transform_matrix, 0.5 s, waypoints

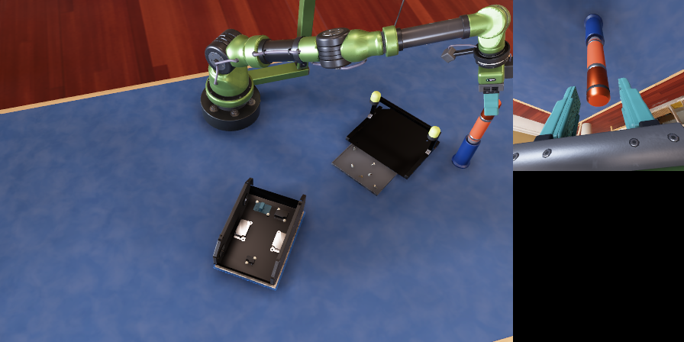R 337 547 234, 19 30 -94, -85 53 -1, 52. Camera 962 -178 1086, -55 15 -82, 26 97 0
matrix: -0.489 -0.851 0.191 0.337 -0.797 0.525 0.298 0.547 -0.353 -0.007 -0.935 0.234; gripper: 0.052

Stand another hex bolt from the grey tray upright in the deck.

matrix: -0.491 -0.850 0.191 0.334 -0.797 0.527 0.296 0.541 -0.352 -0.008 -0.936 0.248
